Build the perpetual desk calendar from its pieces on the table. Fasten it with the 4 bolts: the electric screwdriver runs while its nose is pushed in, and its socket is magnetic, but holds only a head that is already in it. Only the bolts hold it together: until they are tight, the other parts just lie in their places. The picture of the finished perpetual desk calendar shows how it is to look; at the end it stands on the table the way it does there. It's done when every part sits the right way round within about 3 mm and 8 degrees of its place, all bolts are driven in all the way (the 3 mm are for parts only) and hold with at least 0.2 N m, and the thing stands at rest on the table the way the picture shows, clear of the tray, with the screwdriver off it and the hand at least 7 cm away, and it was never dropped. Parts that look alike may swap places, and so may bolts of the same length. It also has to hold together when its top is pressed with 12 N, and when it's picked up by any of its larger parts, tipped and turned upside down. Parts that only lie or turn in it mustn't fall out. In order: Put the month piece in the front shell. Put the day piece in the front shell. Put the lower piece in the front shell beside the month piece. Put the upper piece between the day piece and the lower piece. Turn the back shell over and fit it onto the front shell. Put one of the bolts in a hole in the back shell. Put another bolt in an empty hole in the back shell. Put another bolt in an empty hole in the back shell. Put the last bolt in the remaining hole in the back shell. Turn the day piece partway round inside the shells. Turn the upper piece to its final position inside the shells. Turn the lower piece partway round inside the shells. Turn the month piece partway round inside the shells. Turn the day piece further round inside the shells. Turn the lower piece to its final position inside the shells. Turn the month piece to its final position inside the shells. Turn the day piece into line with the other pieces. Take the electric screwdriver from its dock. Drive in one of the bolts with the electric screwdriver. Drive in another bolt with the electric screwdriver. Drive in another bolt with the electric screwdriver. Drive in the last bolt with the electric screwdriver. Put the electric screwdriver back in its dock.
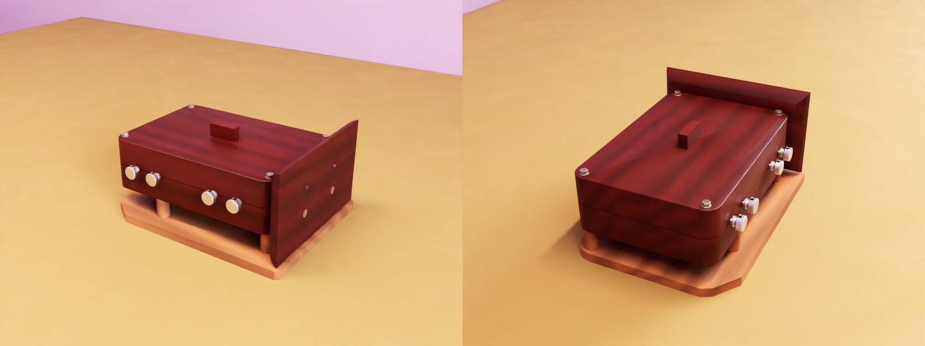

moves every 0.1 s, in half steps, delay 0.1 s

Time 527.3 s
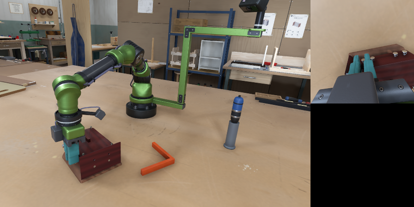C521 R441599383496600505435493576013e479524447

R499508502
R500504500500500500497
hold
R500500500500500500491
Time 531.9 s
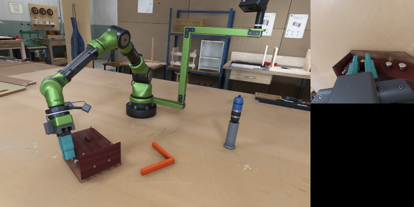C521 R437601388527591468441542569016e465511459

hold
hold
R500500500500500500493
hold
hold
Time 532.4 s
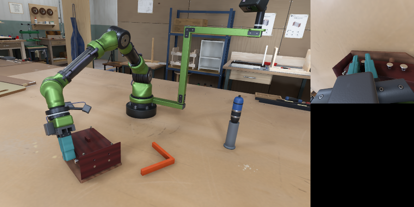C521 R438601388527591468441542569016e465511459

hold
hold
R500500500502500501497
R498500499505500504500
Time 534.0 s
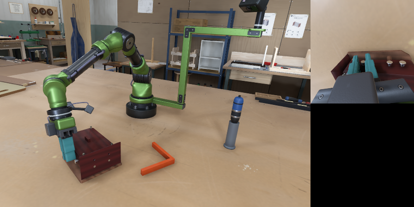C521 R437601388519596478438529573017e469513456

R497488503
R496484505500500500497
R491484505503500503507
R488490503508500506490
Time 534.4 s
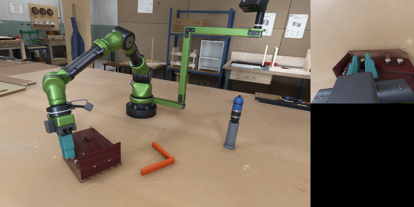C521 R437599388519596478438529573017e470512457

R478494500513500510500
R470498500519500517492
R466498499520500519500
R468498498521500517495
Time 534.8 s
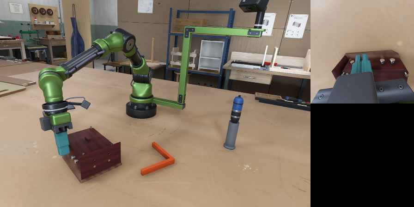C521 R432597389511599487436517575002e470515454

R474498500518500514500
R483500499511500509500
R492500499505500504500
hold
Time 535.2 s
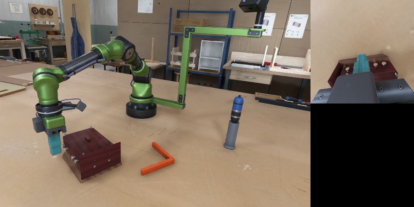C521 R427596388500600499435501576000e470521450

hold
hold
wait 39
R502500501498500499514
R506500500494500498506
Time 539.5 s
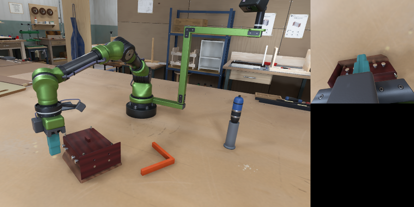C521 R426596388500600500435500576000e470522450

R515500500491500492509
R526502500484500487500
R532502501479500483505
R534502501478500480500
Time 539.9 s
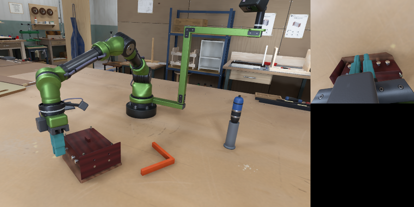C521 R431597389507599490435512575015e471517452

R530502502481500483500
R522502500488500488500
R511502500492500492500
R504504500
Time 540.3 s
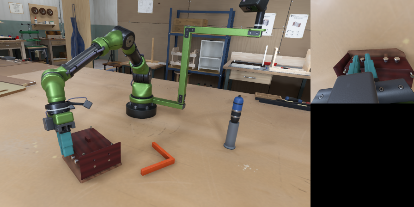C521 R436597389518596479438528573015e469511457

R503508497500500500504
R503512497
R503514497
R503512497
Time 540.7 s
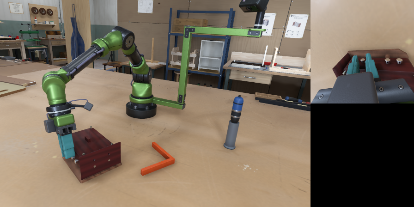C521 R437599388518596478438529573019e469512457

R503510497
hold
R501502498
R500502500500500500503
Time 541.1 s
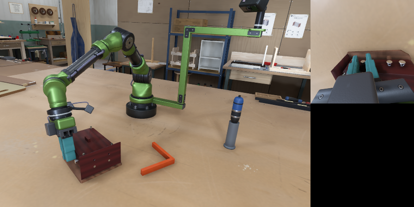C521 R437601388518596478438529573019e469513456

R500500500500500500490
hold
hold
hold
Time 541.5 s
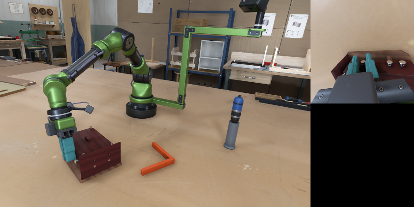C521 R437601388518596478438529573013e469513456

hold
hold
R500500500498500499497
R500500500496500498500
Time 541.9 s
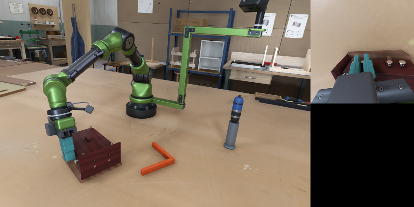C521 R437601388518596478438529573011e469513456

R500500500493500495500
R500500500489500491500
R500500500486500487500e483496508
R500500500486498487500
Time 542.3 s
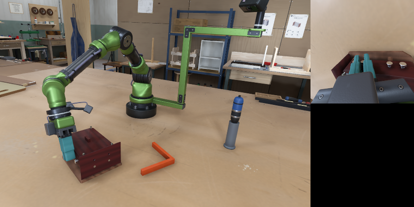C521 R437601388523593472439537571011e467512458

R500500500488500488500
R500500500492500492500
R500500500495500496500
hold
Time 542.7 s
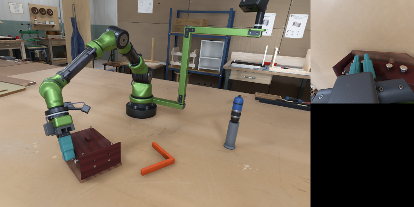C521 R437601388530589465442546567011e464511459

R500500500500500500506
hold
hold
hold
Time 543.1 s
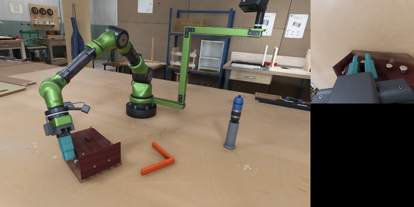C521 R437601388530588464442547567017e463511460

R499498502
R499496502
R497492503
R495486507
R494482508
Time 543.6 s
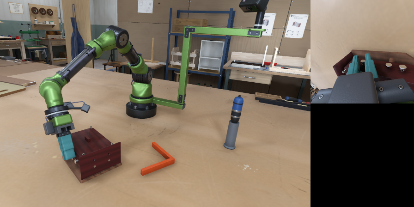C521 R437600388530588464442547567017e463511460

R495482507
R494488504503500503497
R488494502508500508507
R486498498514500513490
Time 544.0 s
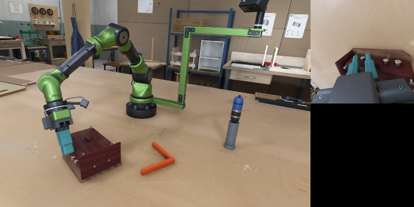C521 R436597390529589465442546567017e464509461

R481502499521500517500
R477502497526500522500
R476500496528500525500
R476500496529500523487
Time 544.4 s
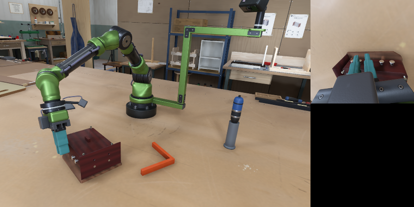C521 R432597389518596478437528573013e467512457

R480500496526500522500
R484500497519500517500
R489500500512500512500
R491500501508500508500
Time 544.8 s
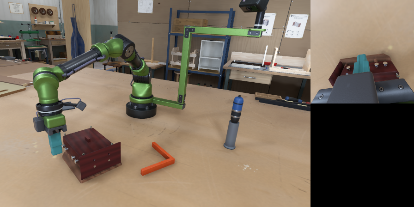C521 R427596388502600497435504576000e470520451

hold
hold
hold
hold
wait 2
